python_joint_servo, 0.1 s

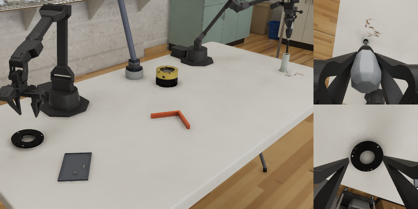R joints -60 -12 127 0 64 0, 196 -700 101, 1 0 -100, 86 51 0, 66. L joints -28 34 33 0 108 -14, 509 712 258, 8 5 -100, 25 -97 -2, 33. Camera 1310 -1138 703, -63 63 -45, 70 71 2
right.servo_j([-1.039, -0.209, 2.225, 0.004, 1.122, -0.007])
right.gripper.move(0.066)
left.servo_j([-0.493, 0.587, 0.585, -0.004, 1.880, -0.239])
left.gripper.move(0.033)

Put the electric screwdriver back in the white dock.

left.servo_j([-0.493, 0.590, 0.585, -0.004, 1.879, -0.239])
left.gripper.move(0.029)
